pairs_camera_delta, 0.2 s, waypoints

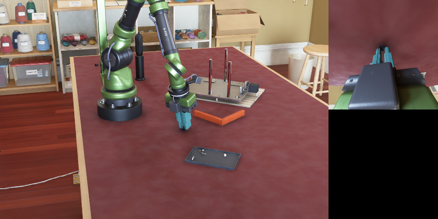R 70 49 1484, 16 82 55, -81 -21 54, 12. Camera 617, -1 -93 -37

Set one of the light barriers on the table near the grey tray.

position x=+1 y=+3 z=+1 rotation rx=-0.1 ry=+0.1 rz=+0.0 grip=-6
